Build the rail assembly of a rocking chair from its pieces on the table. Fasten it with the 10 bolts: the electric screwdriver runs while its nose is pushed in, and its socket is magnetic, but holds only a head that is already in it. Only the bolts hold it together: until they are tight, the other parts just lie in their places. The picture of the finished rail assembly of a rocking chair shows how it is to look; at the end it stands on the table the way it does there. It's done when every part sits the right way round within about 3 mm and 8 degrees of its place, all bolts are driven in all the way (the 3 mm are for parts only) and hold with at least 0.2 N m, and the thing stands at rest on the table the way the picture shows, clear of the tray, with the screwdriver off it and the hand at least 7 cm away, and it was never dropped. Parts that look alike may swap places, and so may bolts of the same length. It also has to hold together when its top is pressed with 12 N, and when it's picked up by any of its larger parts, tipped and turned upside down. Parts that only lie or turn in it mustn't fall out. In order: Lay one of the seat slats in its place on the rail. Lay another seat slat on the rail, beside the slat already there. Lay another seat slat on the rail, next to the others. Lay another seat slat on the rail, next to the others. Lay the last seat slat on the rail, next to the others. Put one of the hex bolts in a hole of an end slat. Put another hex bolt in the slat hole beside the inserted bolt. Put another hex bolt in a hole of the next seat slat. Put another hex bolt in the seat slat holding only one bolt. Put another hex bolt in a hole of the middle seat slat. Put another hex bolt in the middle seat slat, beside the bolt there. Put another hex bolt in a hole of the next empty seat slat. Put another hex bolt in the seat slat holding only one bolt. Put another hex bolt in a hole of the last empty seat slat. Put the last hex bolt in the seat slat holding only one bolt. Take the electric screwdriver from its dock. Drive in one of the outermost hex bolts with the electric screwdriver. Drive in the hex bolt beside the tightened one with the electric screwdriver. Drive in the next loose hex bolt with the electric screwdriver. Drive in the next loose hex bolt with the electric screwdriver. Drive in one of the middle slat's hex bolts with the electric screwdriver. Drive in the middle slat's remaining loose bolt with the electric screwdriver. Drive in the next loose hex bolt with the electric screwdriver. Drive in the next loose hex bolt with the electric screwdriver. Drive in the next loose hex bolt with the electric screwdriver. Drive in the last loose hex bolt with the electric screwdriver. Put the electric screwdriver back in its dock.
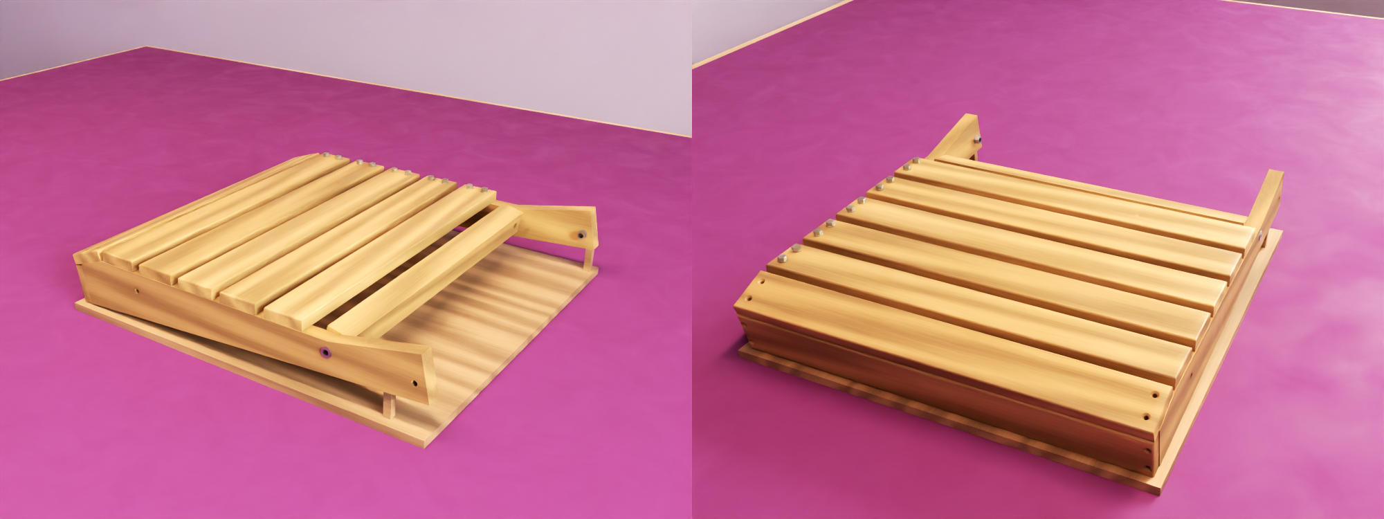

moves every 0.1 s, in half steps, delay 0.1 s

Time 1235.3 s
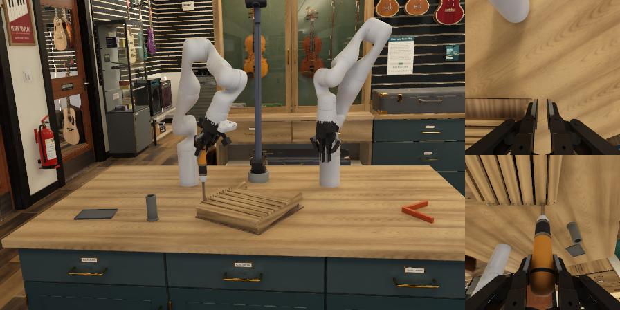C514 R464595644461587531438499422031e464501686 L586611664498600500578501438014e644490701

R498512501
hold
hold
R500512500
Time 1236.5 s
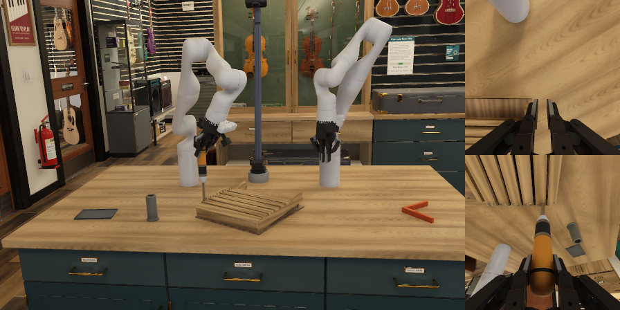C514 R464595644461587531438500422031e464501686 L586611664498600500578501438014e644490700

R500512500
hold
R499512503
hold
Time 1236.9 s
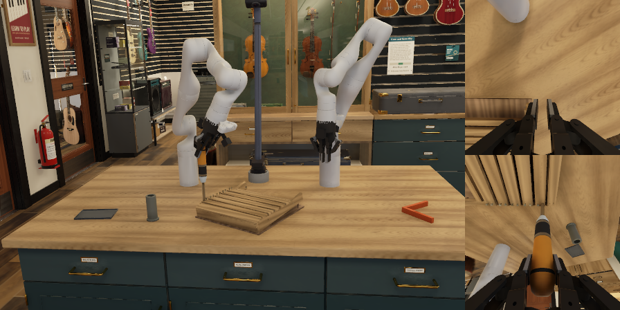C514 R464595644461587530438499421031e464501686 L586611664498600500578501438014e644490700

hold
hold
hold
hold
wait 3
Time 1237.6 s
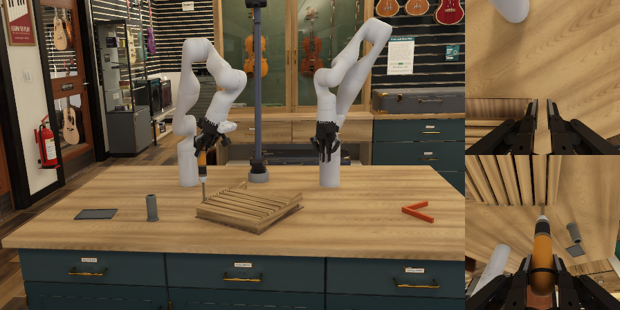C514 R464595644461587530438499422031e464501686 L586611664498600500578501438014e644490700

hold
hold
hold
hold
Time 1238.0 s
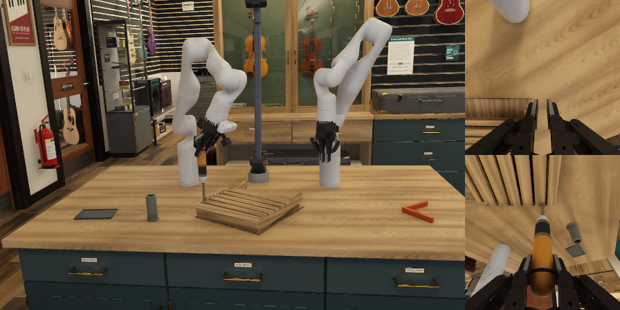C514 R464595644461587530438499422031e464501686 L586611664498600500578501438014e644490700

hold
hold
hold
hold
